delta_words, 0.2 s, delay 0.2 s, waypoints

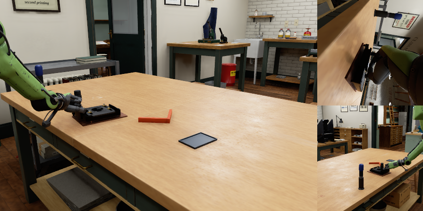R -310 337 1064, 74 45 50, -52 -9 85, 0, tips 18 40 106, 19 53 108, 6 43 70, -10 41 63. Base. Camera 389, 0 29 96, 100 1 0

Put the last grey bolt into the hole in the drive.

R left 1 away 1 tipnear 2 tipright 1t500501500i500499499m500500500r500500500
